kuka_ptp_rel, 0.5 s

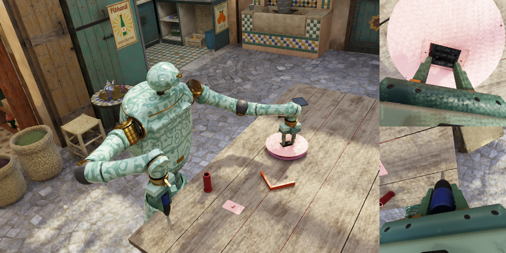R joints 120 73 -96 107 144 -126 79, 446 -396 283, 0 0 -100, 1 -100 0, 37. L joints 54 40 -15 59 89 -129 1, 546 489 56, -4 -5 -100, 60 80 -6, 48. Torso joints 274. Base. Camera 1146 -946 1173, -58 62 -54, 77 63 -11

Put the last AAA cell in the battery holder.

R: GRIP(20.4)
L: PTP_REL {A1 0.25, A2 -0.26, A3 -0.12, A4 -0.82, A5 -0.77, A6 0.78, A7 -0.84}
L: GRIP(37.7)
